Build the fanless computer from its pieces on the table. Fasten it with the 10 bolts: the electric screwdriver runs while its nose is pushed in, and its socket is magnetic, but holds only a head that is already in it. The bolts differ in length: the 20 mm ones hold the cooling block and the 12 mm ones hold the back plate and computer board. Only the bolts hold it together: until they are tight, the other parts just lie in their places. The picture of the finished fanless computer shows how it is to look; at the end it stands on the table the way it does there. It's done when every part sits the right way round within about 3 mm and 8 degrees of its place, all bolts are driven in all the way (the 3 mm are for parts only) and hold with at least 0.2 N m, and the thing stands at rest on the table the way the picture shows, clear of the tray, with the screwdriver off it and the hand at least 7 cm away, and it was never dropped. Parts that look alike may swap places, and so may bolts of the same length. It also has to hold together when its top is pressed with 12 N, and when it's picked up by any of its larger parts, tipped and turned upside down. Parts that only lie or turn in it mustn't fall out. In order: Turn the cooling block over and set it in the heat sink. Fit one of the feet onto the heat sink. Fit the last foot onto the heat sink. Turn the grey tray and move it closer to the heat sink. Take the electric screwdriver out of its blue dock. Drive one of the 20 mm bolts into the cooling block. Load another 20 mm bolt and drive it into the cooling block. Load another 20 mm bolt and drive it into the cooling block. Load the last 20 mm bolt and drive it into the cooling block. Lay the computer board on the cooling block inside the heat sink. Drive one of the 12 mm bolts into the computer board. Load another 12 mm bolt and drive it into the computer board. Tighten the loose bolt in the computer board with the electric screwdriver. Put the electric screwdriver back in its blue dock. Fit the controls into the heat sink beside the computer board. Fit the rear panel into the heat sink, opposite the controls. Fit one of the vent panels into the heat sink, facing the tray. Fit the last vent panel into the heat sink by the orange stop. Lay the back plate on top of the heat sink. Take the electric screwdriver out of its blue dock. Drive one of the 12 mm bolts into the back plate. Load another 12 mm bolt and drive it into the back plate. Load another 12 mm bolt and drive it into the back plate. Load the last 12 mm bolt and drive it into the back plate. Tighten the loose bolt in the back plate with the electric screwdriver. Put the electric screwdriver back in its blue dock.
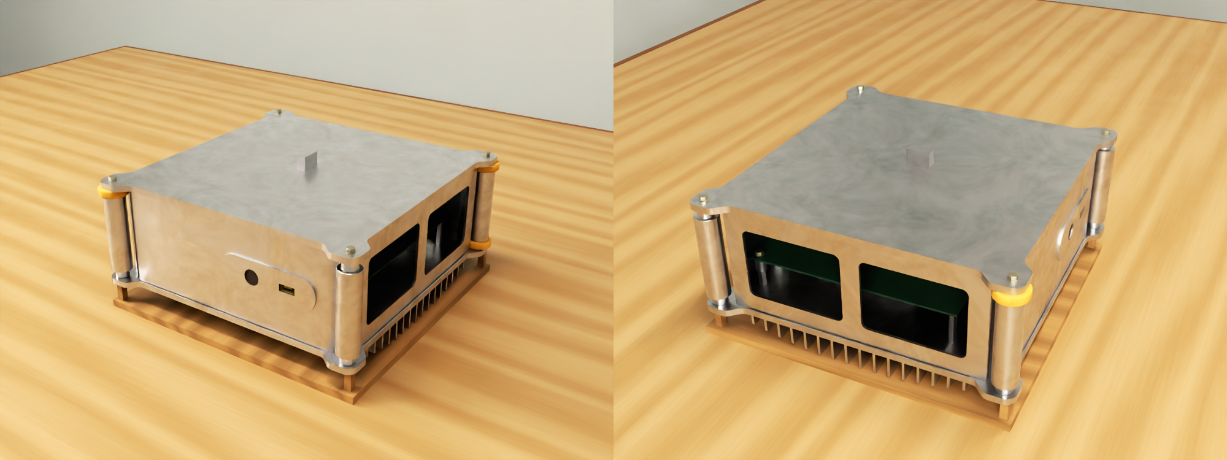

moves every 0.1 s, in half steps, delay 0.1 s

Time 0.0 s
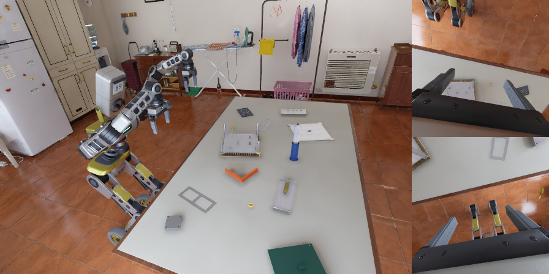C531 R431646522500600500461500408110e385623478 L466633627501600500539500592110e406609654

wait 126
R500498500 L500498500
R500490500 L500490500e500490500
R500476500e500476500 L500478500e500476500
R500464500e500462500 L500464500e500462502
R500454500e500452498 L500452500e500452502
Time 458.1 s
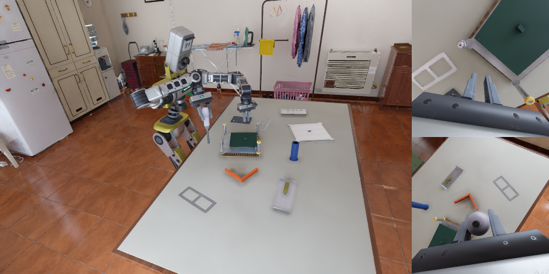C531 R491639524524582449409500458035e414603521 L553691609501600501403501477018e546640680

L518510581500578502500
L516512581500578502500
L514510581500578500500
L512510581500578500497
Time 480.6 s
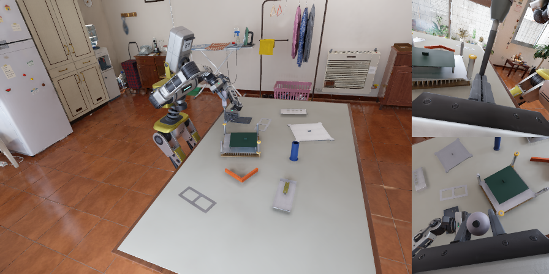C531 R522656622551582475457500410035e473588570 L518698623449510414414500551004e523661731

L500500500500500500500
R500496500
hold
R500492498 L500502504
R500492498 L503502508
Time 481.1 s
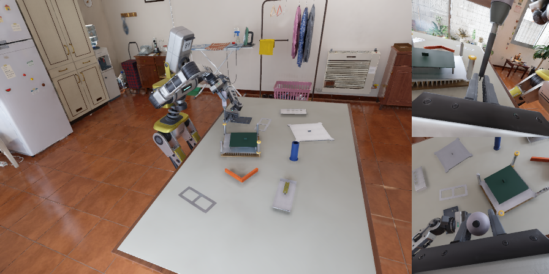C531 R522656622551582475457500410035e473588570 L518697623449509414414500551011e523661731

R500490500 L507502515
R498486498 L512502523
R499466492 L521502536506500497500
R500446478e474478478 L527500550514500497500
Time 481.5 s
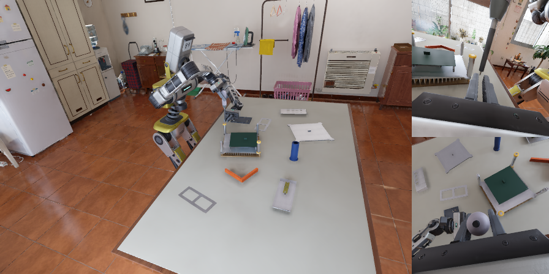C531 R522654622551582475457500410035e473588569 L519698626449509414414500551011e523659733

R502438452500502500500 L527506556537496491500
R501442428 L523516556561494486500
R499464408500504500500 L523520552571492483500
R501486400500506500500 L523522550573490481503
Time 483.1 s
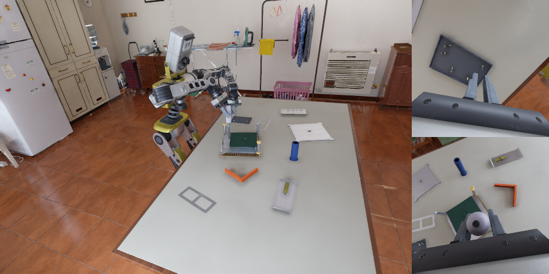C531 R523654554549582471449500414035e441601525 L537706664500600500400500506014e527642735

hold
hold
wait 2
L500500500500500500503
L500500500500500500503
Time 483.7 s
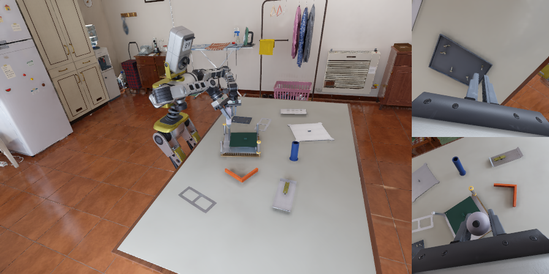C531 R524655554549582471449499414035e441602525 L537706664500600501400500506010e527642735

hold
L500500500500500500497
hold
hold
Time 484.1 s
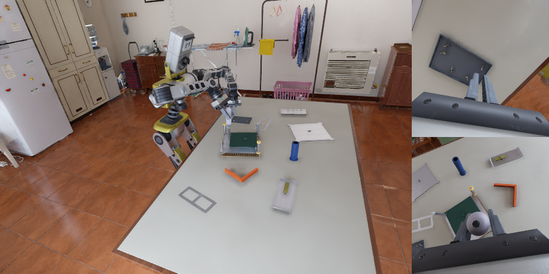C531 R524655554549582471449500414035e441602525 L537706664500600501400500506010e527642735

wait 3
L500500500500500500503
L500500500500500500503
L500500500500500500497
hold
L500500500500500500497
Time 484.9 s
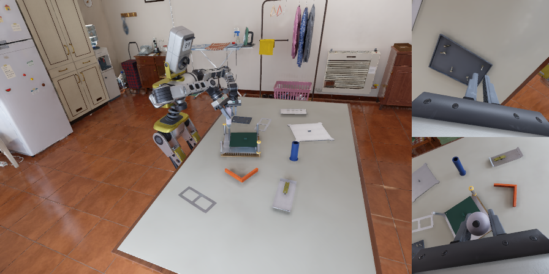C531 R524655554549582471449499414035e441602525 L537706664500600501400500506012e527642735

hold
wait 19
L500502500
R498500500 L498506500
R500502502 L498512500
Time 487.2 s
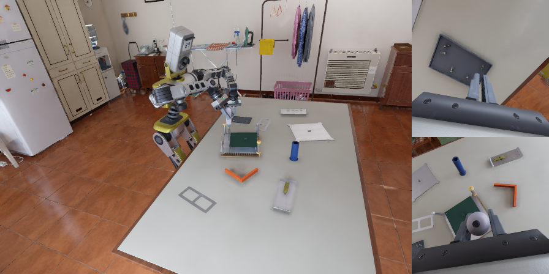C531 R524655554549582471449500414035e441602525 L537706664500600501400500506007e527642734

R500504502 L498512500
L498512500
R500502500 L498512500
L500512500
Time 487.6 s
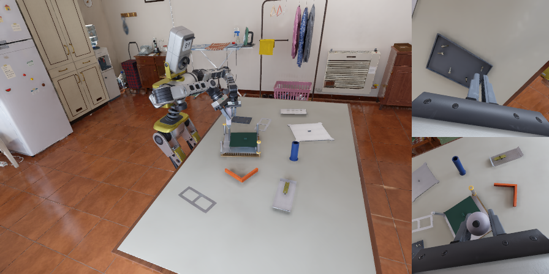C531 R524656554549582471449499414035e441602525 L536709664500600501400500506007e527643734

R500502502 L500510500
L500510500
L500512500
R500500500 L500512500
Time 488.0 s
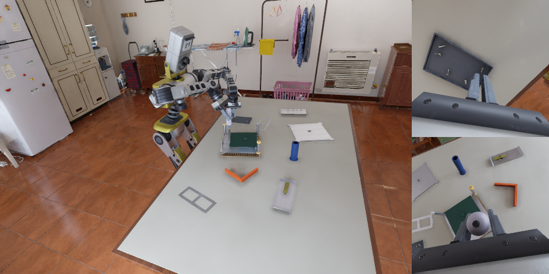C531 R524656554549582471449500414035e441603525 L536711664500600501400500506007e527644734

R500502500 L500512500
R500502502 L500512500
R498502502 L500512500
R498502502 L500510500
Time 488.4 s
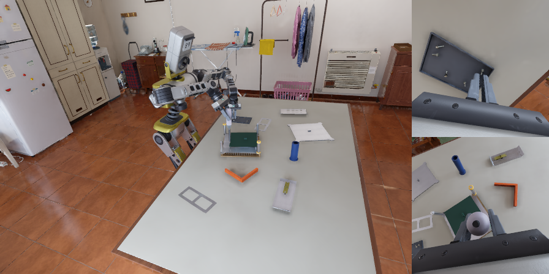C531 R524657554549582471449500414035e441603525 L536714664500600501400500506007e527645734

R500504500 L500510500
R500504500 L500512500
R500506500 L500512502
R500506500 L500510500
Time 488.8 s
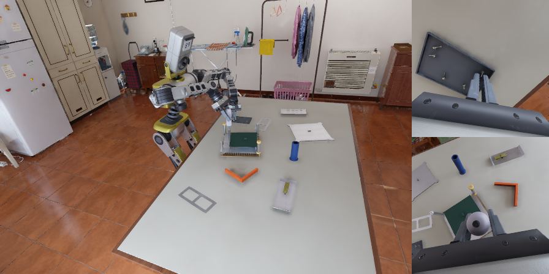C531 R524658554549582471449500414035e442603525 L537716664500600501400500506007e528645733

R500508500 L500506500
R500508502
R500510502 L498500500500500500497
R500508500
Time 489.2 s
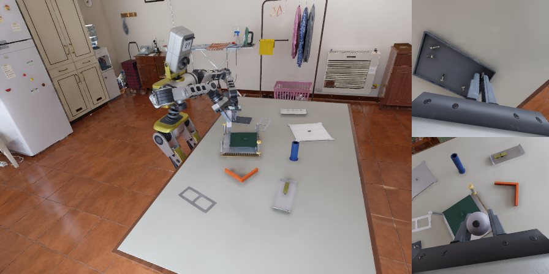C531 R524660554549582471449500414035e442604525 L537718664500600501400500506007e528646733

R498508500 L500500500
R498504500
R500502500
R500500500
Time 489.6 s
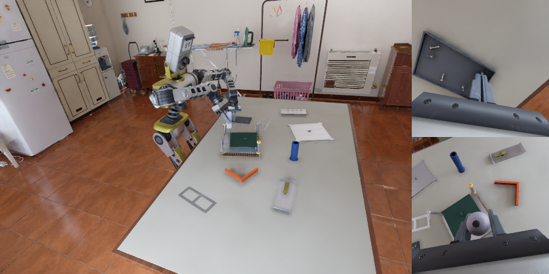C531 R524662555549582471449499414035e442605525 L536718664500600501400500506002e528646733

R498502502
hold
R500500502
R500500500
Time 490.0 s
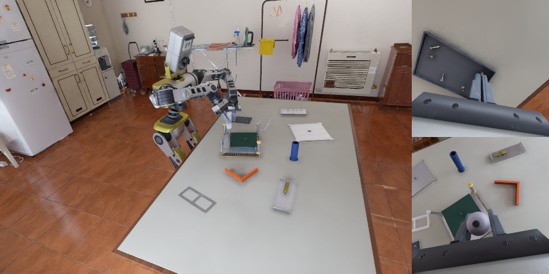C531 R524662555549582471449499414035e443605525 L536718664500600501400500506002e528646733

R500502500
hold
R500506500
R500508500e500498502
R500510500
R500512500
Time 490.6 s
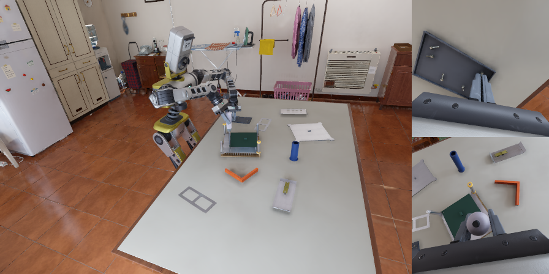C531 R524663555549582471449499414035e443605525 L536718664500600501400500506002e528646733

hold
R502510498
R502510498
hold
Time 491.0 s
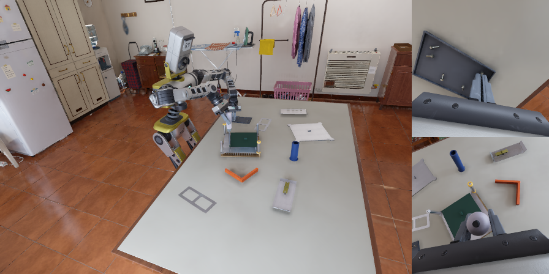C531 R524663555549582471449500414035e443605525 L536718664500600501400500506002e528646733

R498512496
hold
hold
hold
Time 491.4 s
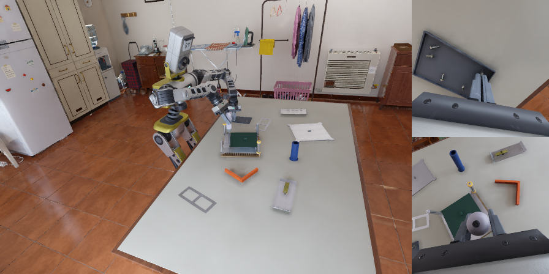C531 R524663555549582471449500414035e443605525 L536718664500600501400500506002e528646733

hold
R500512498
hold
hold
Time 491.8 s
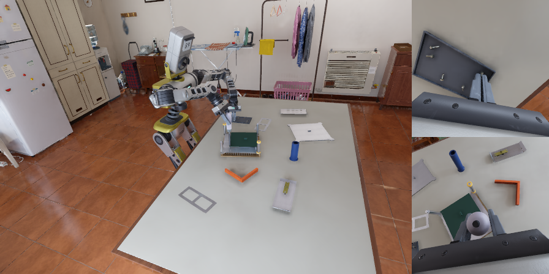C531 R524664555549582471449499414035e443605525 L536718664500600501400500506002e528646733

hold
hold
hold
hold
R500506500
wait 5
R498506498
hold
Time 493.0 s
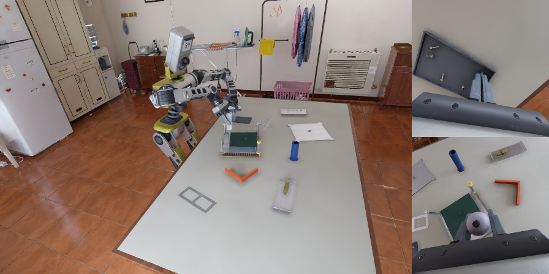C531 R524665555549582471449499414035e443605525 L536718664500600501400500506002e528646733

hold
R500506500
R500508500
hold
hold
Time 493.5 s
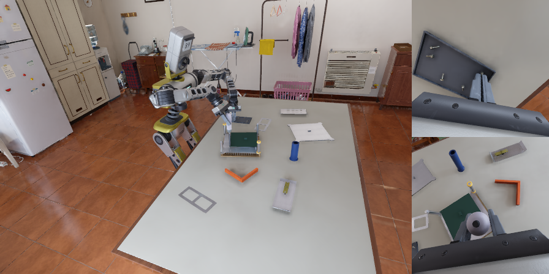C531 R524665555549582471449500414035e443606525 L536718664500600501400500506002e528646733

hold
hold
hold
hold
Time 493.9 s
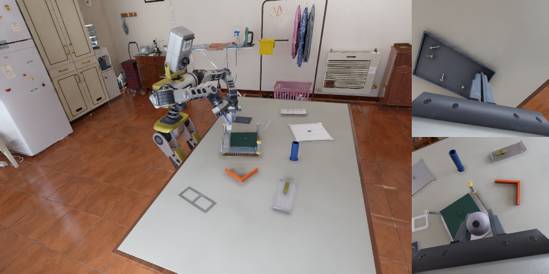C531 R524665555549582471449500414035e443606525 L536718664500600501400500506002e528646733

R500508500
hold
hold
hold
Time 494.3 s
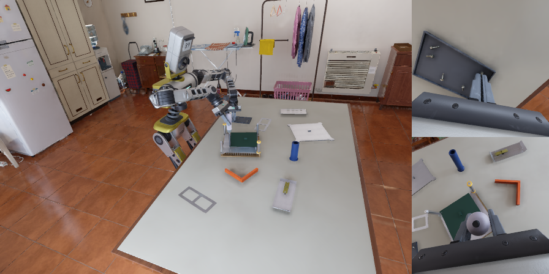C531 R524665555549582471449499414035e443606525 L536718664500600501400500506002e528646733

hold
hold
hold
R500508500
